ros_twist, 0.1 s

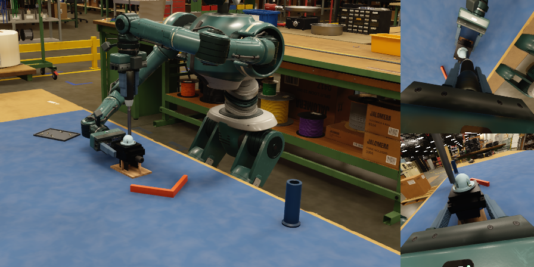R 455 31 818, -6 99 -13, 100 6 0, 72. L 439 43 1011, 0 0 -100, -98 -18 0, 34. Base. Camera 1268 1432 1377, -60 -74 -30, -78 62 2

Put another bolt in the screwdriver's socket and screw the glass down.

right_twist: {linear: {x: 0.000, y: 0.000, z: 0.000}, angular: {x: 0.00, y: 0.00, z: 0.00}}
right_gripper: {position: 0.062}
left_twist: {linear: {x: 0.004, y: -0.005, z: -0.020}, angular: {x: 0.00, y: 0.00, z: 0.00}}
left_gripper: {position: 0.000}
cmd_vel: {linear: {x: 0.000, y: 0.000}, angular: {z: 0.00}}
